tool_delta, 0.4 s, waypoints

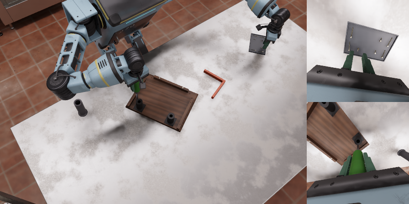R -70 1024 647, -1 100 2, -81 1 -59, 33. L 661 1164 1027, 0 100 -1, 27 1 96, 26. Base. Camera 1961, 1 88 48, 100 -1 0

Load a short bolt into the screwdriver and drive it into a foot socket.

R500500502500500500467 L500500500 B500500500
